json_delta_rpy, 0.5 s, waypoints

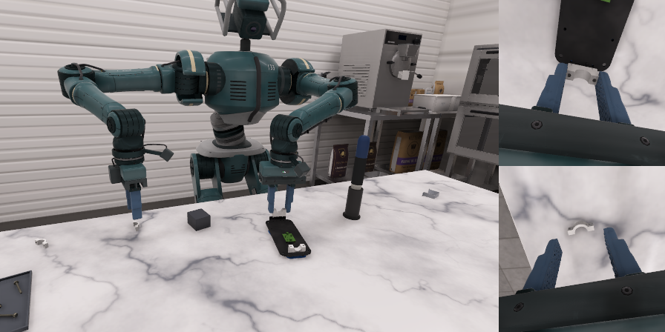R 374 -426 53, 0 0 -100, 99 14 0, 50. L 475 -79 47, -1 0 -100, -25 -97 0, 34. Base. Camera 1050 -436 373, -86 40 -31, 41 91 4

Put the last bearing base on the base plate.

{"right": {"position": {"x": 0.0, "y": 0.0, "z": -0.1}}, "left": {"position": {"x": 0.7, "y": -0.2, "z": -15.5}, "grip": 0.00}, "base": {"forward": -0.1, "left": 0.0, "turn_left": 0.0}}
